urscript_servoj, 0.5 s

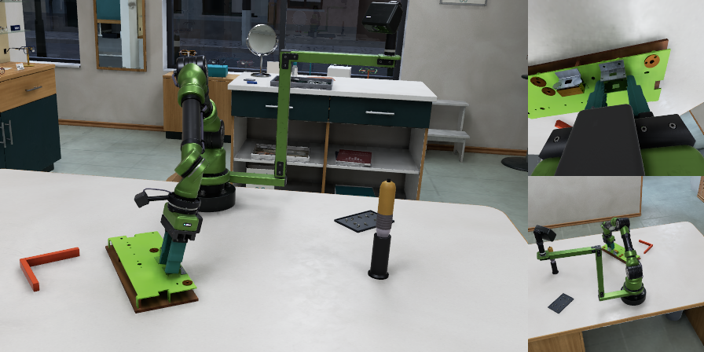R joints -1 43 11 84 -41 59 -113, 518 31 53, 13 -19 -97, 85 53 0, 35. Camera 1586 345 612, -95 -10 -31, -12 99 4
servoj([-0.0215, 0.7467, 0.1890, 1.4667, -0.7240, 1.0376, -1.9809])
rq_move(160)

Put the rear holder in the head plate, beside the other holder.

servoj([-0.0235, 0.7527, 0.1877, 1.4723, -0.7237, 1.0246, -1.9692])
rq_move(254)
